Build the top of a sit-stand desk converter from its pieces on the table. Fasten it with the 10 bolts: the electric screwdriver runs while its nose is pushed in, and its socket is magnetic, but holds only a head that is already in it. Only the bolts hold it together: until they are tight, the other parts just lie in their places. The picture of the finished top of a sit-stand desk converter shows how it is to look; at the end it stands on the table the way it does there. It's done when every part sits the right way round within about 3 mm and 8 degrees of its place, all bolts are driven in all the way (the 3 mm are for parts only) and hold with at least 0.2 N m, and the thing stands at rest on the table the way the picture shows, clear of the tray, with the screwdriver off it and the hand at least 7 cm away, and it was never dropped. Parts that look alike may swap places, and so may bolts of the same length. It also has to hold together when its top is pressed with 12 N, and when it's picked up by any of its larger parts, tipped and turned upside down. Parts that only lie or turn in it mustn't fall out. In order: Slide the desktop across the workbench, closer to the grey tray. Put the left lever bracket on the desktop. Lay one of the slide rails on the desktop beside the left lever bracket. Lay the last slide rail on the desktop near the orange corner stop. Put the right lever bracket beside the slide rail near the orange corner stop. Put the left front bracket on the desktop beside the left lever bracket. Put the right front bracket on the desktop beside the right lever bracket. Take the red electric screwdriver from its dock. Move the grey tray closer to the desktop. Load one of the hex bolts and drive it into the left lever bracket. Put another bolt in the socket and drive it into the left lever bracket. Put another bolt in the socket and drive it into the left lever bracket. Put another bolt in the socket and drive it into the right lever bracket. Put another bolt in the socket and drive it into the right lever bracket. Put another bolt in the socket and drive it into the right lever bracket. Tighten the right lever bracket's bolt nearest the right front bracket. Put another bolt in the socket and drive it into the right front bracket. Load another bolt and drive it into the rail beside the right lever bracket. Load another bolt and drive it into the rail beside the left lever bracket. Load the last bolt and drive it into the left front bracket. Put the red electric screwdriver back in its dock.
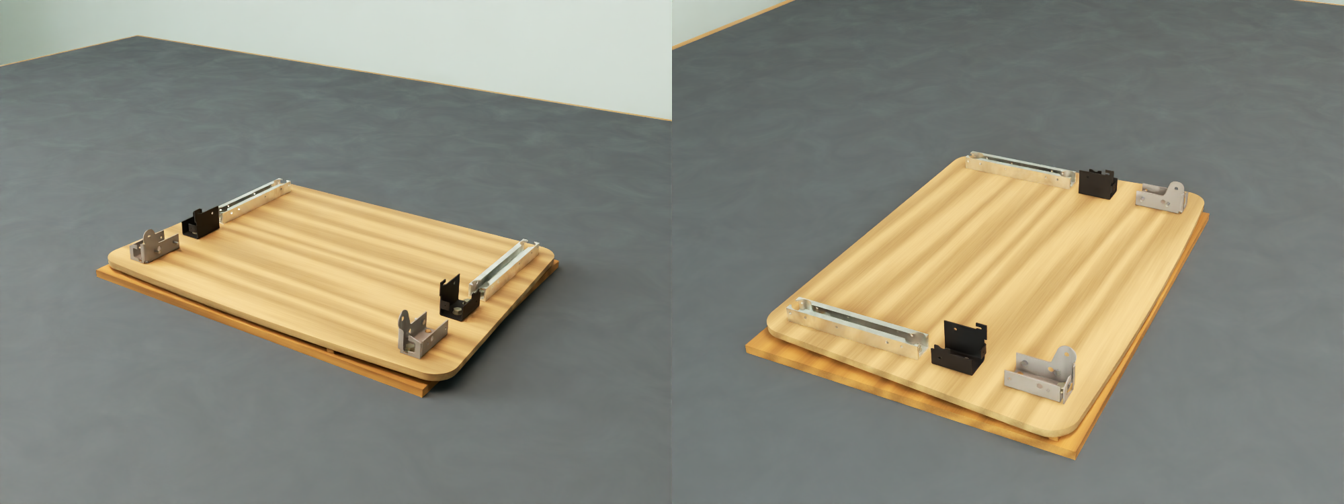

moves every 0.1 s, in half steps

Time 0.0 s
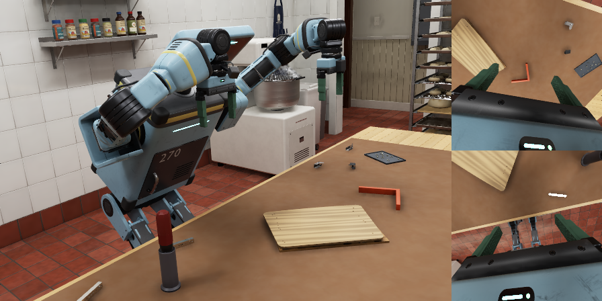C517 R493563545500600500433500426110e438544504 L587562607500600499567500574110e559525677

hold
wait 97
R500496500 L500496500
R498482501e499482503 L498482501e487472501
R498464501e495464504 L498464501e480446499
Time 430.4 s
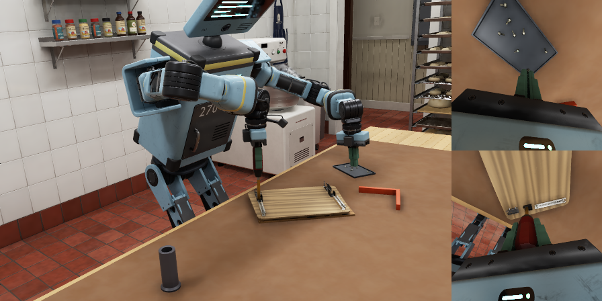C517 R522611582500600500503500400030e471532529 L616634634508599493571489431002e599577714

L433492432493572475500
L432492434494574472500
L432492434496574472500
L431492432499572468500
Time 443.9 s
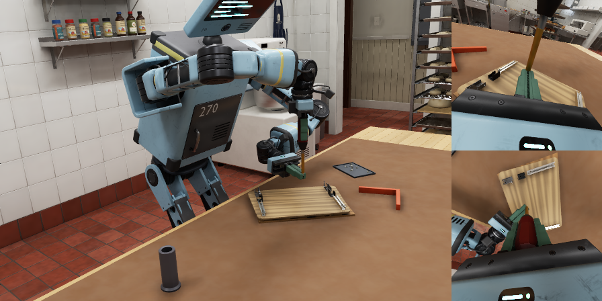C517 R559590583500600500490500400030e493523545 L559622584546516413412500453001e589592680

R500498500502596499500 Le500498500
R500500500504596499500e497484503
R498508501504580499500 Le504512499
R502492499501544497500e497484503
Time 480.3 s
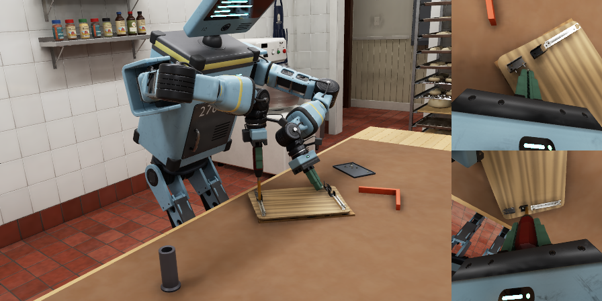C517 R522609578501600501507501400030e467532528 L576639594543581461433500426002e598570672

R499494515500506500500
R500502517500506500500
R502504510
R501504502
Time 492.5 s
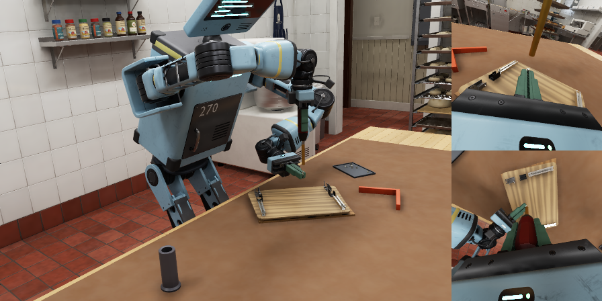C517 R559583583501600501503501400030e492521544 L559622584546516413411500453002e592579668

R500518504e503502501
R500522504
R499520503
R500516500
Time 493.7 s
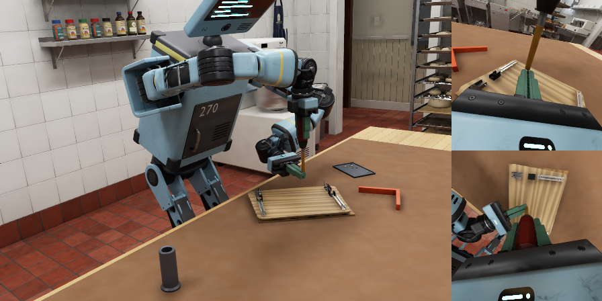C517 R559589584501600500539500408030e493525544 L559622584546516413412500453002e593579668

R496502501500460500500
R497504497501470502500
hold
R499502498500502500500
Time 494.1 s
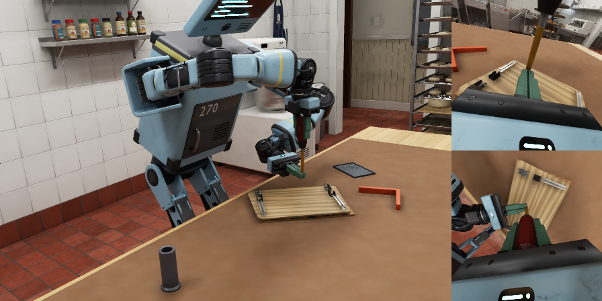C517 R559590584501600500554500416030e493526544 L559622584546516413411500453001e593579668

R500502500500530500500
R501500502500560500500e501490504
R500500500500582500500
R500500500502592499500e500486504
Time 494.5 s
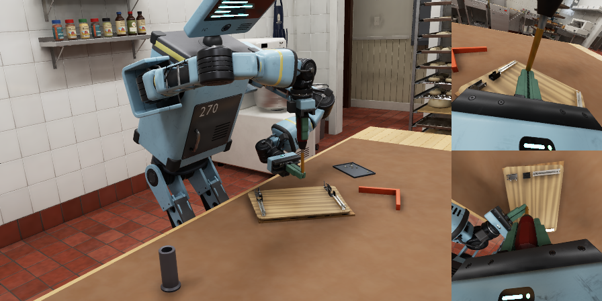C517 R559590584501600500508500400030e493525544 L559622584546516413411500454002e593579668

R500500500502594499500
R500500500503594501500e500484506
R500506500503596501500 L498504501500500500500e502512499
R502498499500594500500e500484504
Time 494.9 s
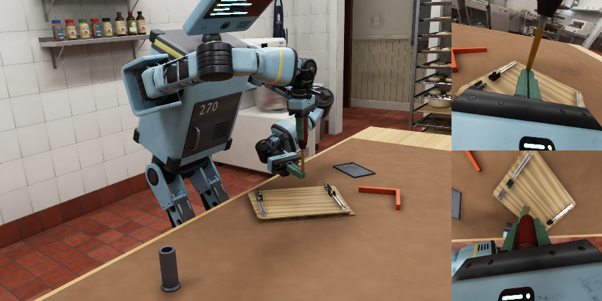C517 R559590583501600500447501415030e493522545 L559622584546516413412500453002e592578668

R498502501502562499500
R500492500499524498500
hold
L500500500
hold
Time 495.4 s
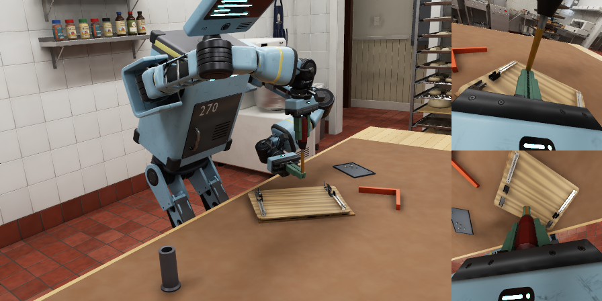C517 R559590584501600500426501433030e493520546 L559622584546516413411500453002e592579668

R500500500
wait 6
R500498500
L500500500500500500514
L500500500500500500511
hold
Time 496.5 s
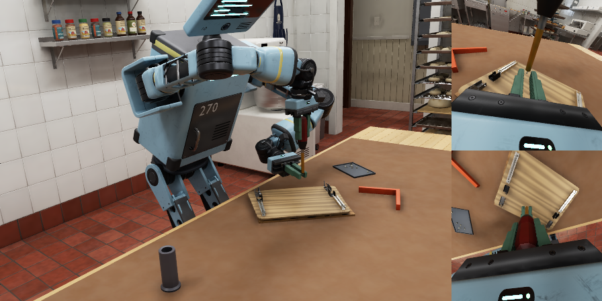C517 R559590583501600500426501433030e493520545 L559622584546516413411500453013e592579668

hold
R500496500
R500492500
R500484500
R501478502
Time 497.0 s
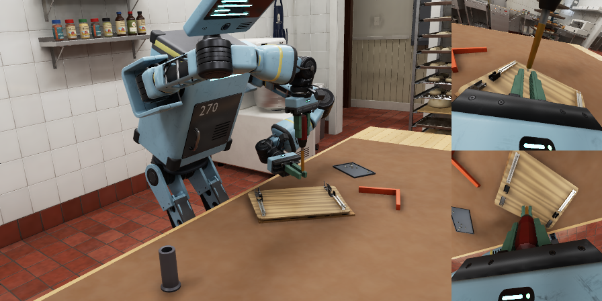C517 R559588584501600500426501433030e492520545 L559622584546516413411500453013e592579668

R501476502
R501482502
R500488500
hold
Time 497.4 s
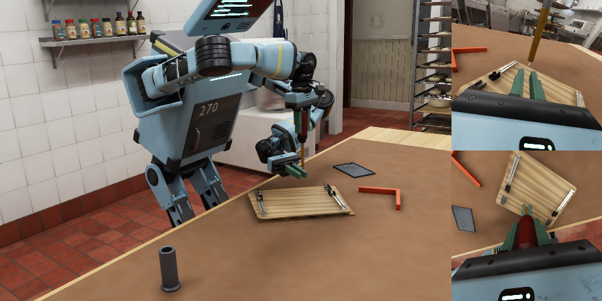C517 R559584584501600500426501433030e492518546 L559622584546516413411500453013e592579668

hold
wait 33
R502500499500498500500 L499500503
R509504496500490500500 L497500508
R523510493500478500500 L495502515501500502500
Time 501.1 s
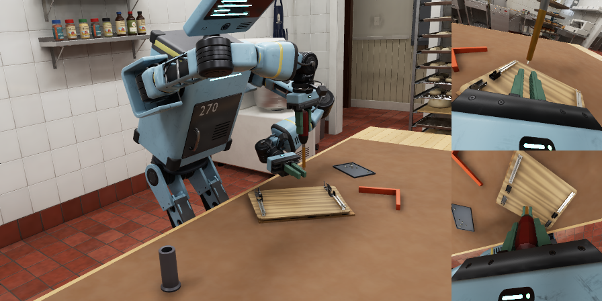C517 R560585583501600500428501431030e493519546 L559622585546516413411500453013e592579668

R540516487500460500500 L497502525499498509500
R553524482500446500500e534528521 L503502535497496520500
R565530479500434500500 L514504542497492536500
R569532480499428498500 L525508544496486551500e522496562
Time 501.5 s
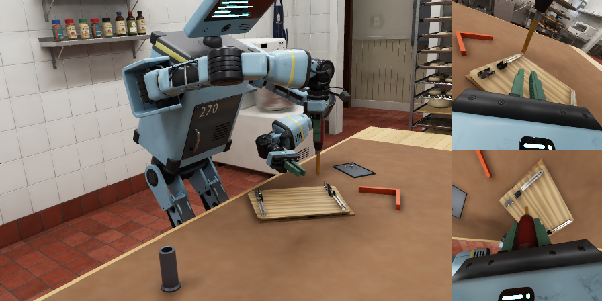C517 R573591579500600501466501406030e500526550 L560623593546524415416481449013e595581675

R565532479499434498500 L536510544493482565500
R553534482497446499500 L541516546494478573500
R534532489497464499500 L546516547494472573500
R519522495499480498500 L548512546495468571500e516478580
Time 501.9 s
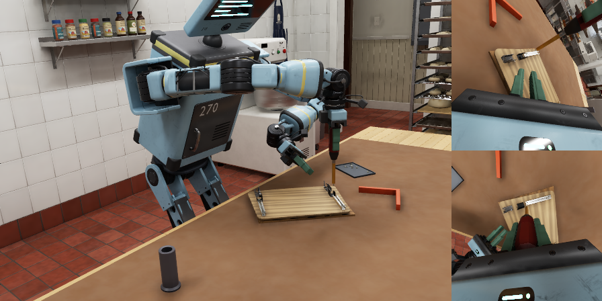C517 R583598576500600501500501400030e508534558 L569626602543542420444444440013e599578694

R507514497 L546512547497466570500
R502508499500498500500 L548512546496462568500
L546512547497458565500
L546512547499454565500
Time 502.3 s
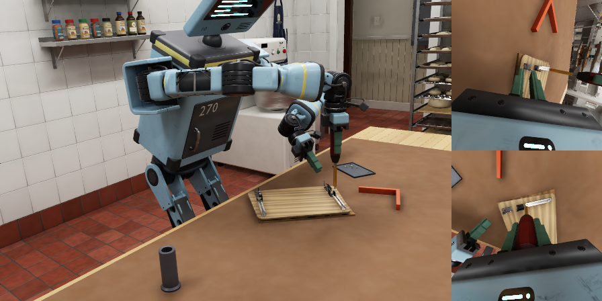C517 R584600576501600501504501400030e508536559 L580628614537564432506426433013e601573710

L544512547500452562500e503470552
L547510549501448559500
L548510548504446554500
L549510550506442554500
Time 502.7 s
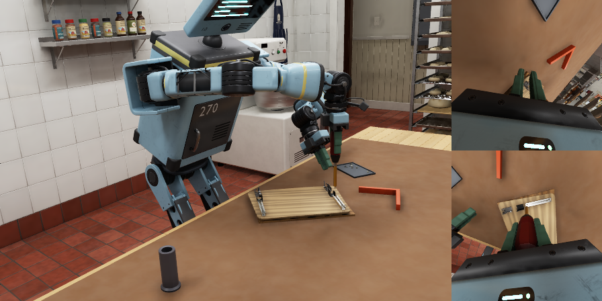C517 R584600576501600501503501400030e508536559 L591631624529580447562442447013e601567721

L545510549507440551500
L545508549508438548500
L545508549510436543500e498478518
L545508549513434540503
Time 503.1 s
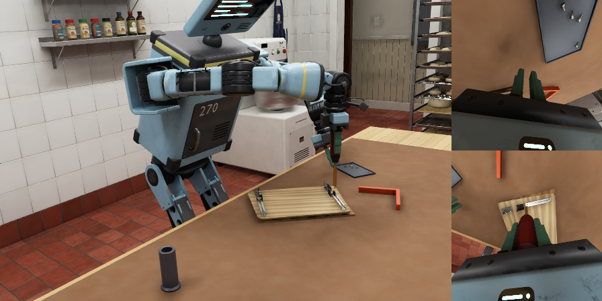C517 R584600576501600501503501400030e508536559 L599632634521590462593470479013e600562727

L545508549514432537500
L545508551516432535497
R500498500 L545506551516432530500
L543506550518430525500
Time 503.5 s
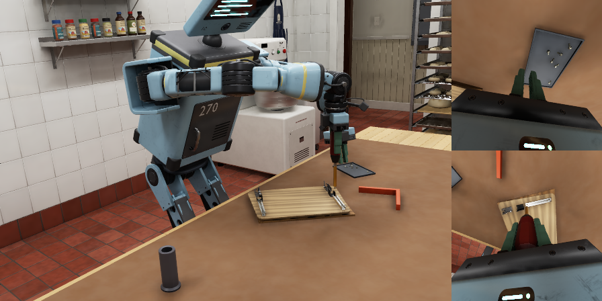C517 R584600576501600501503501400030e508536559 L611634646509598484594497535012e600560729

L539510545521432522500e506496489
L536512538517442517500
L528512528515456511500
L516512520511472506500
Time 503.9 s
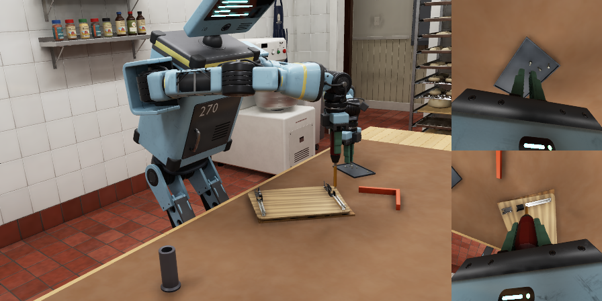C517 R584600576501600501503501400030e508536559 L617636653501600497574501567012e601560727

L508510510505486502500
L504506505
L501502502500500500500
hold
hold
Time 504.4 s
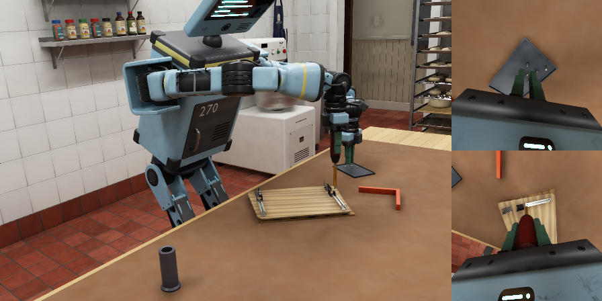C517 R584600576501600501503501400030e508536559 L618638655500600500570500572012e601561726

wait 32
L498500501
L497502503
L492506507500502500500
L487510511
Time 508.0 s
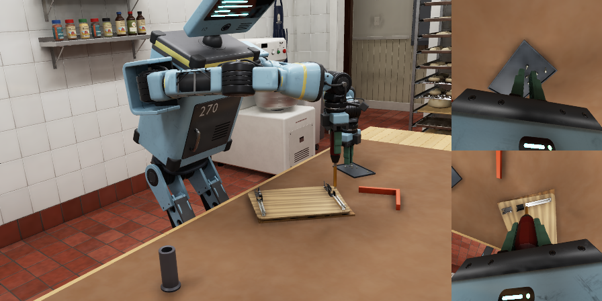C517 R584600576501600501503501400030e508536559 L617639656500600499570500571012e601561727

L487512511500502500500
L487512509500502500500
L490514508
L496516506
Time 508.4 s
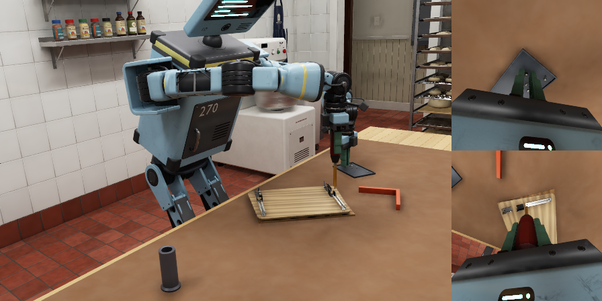C517 R584600576501600501503501400030e508536559 L615642658500600500571500570012e600562729

L499514503
L498510501
L499506498
hold
hold
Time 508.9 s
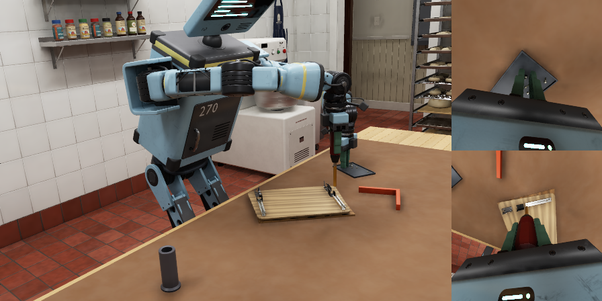C517 R584600576501600501503501400030e508536559 L615643658500600500571500570011e600562729

L500504500500502500489
hold
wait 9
L500500500
L498496501
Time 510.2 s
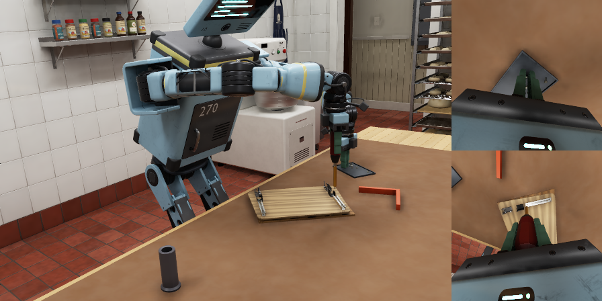C517 R584600576501600501503501400030e508536559 L615643658500600500572500570006e600562729

L495492504
L491492505
L489500504500498500500
L493506503
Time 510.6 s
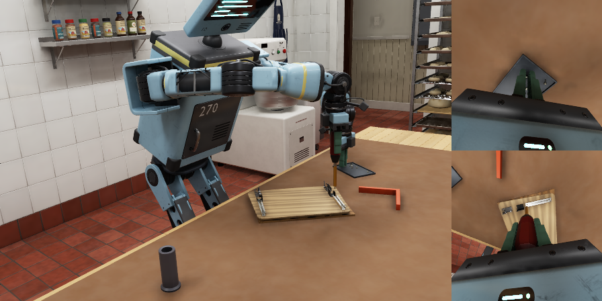C517 R584600576501600501503501400030e508536559 L613642658500600500571500570006e599562730

L496508501
L500508500
hold
hold
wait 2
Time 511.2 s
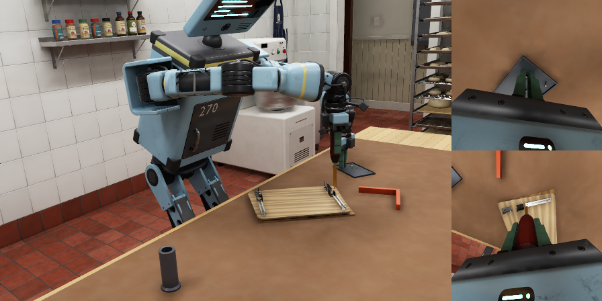C517 R584600576501600501503501400030e508536559 L613643659500600500571500570006e599562730

L500504500500500500514
L500504500500500500505
hold
hold
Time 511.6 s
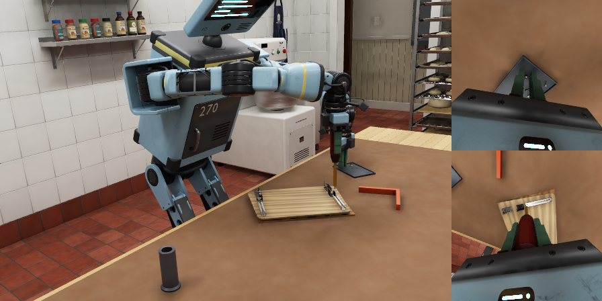C517 R584600576501600501503501400030e508536559 L613643659500600500571500570011e599562730

hold
L501500502
L500494500
L503486497
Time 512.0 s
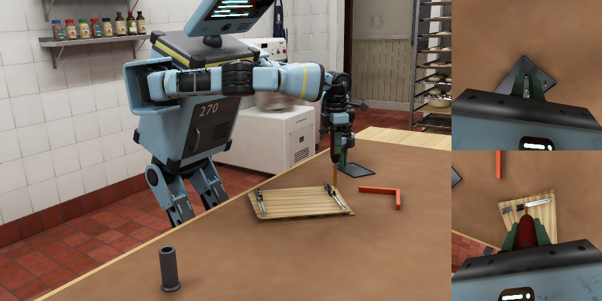C517 R584600576501600501503501400030e508536559 L613642659500600500571500570011e599562730

L508480493500500500503
L513480489500500500503
L514484486500500500495
L510488488
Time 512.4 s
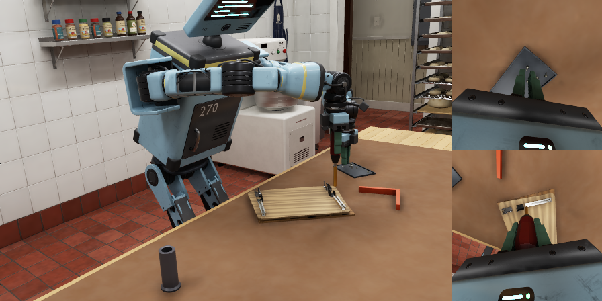C517 R584600576501600501503501400030e508536559 L615638656500600500571500570008e600561729

L505492492
L503496497
hold
hold
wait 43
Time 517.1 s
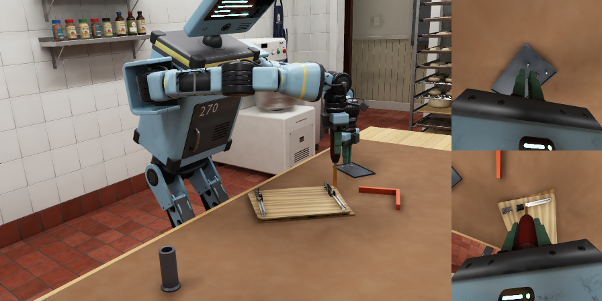C517 R584600576501600501503501400030e508536559 L616638655500600500571500570008e600561728

hold
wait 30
R500502500 L500504500
R502506499 L498508501500498500500
R502508499 L498510501
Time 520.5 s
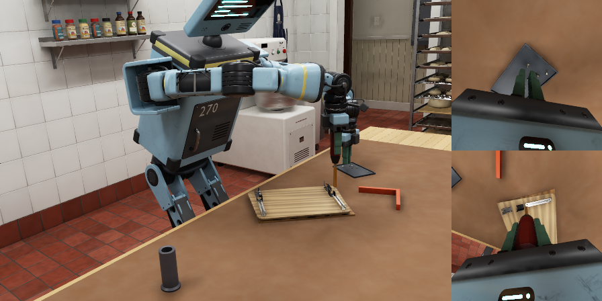C517 R584601576501600501503501400030e508537559 L616639655500600500571500571008e600562728

R501508497 L498508501500498500500
R499510498 L501508502e502496499
R499510498 L501510502500498500500
R500508500 L500510500
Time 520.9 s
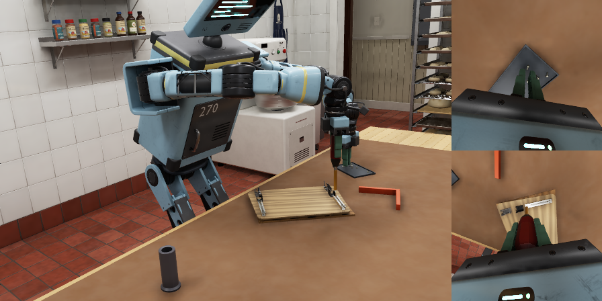C517 R584603575501600501503501400030e509538559 L616640656500600500570500571008e601562727

R500508500 L498510501
R500510500 L500510500
R500508500 L500508500
R500508500 L500506500
